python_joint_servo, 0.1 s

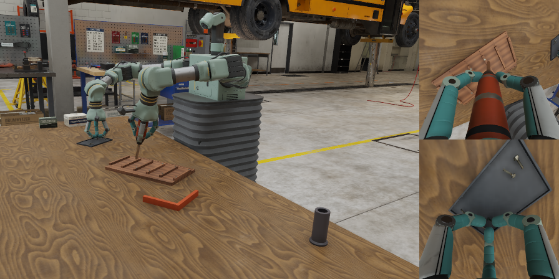R joints 86 35 -102 79 -117 89 -118, 571 -236 15, -1 0 -100, 72 -70 0, 13, tips 0 -15 133, 13 7 132, -13 7 132. L joints 106 49 -115 71 -79 87 -71, 574 324 158, 2 -40 -92, 50 -79 35, 25, tips 0 21 145, 18 -10 145, -18 -10 145. Torso joints 291. Base. Camera 1074 1505 502, -54 -80 -27, -83 55 4
right.servo_j([1.498, 0.615, -1.783, 1.383, -2.040, 1.559, -2.054])
right.gripper.move(0.013)
right.move_thumb(0.000, -0.015, 0.133)
right.move_index(0.013, 0.007, 0.132)
right.move_middle(-0.013, 0.007, 0.132)
left.servo_j([1.848, 0.864, -2.011, 1.246, -1.376, 1.518, -1.247])
left.gripper.move(0.025)
left.move_thumb(0.000, 0.021, 0.145)
left.move_index(0.018, -0.010, 0.145)
left.move_middle(-0.018, -0.010, 0.145)
torso.move(0.291)
base.move(0.000, 0.000, 0.000)

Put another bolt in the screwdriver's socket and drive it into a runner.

right.servo_j([1.478, 0.607, -1.782, 1.373, -2.046, 1.541, -2.043])
right.move_thumb(0.000, -0.014, 0.133)
right.move_index(0.012, 0.007, 0.133)
right.move_middle(-0.012, 0.007, 0.132)
left.servo_j([1.851, 0.865, -2.012, 1.248, -1.377, 1.519, -1.246])
left.gripper.move(0.011)
left.move_thumb(0.000, -0.005, 0.129)
left.move_index(-0.018, 0.011, 0.115)
left.move_middle(0.020, 0.006, 0.114)
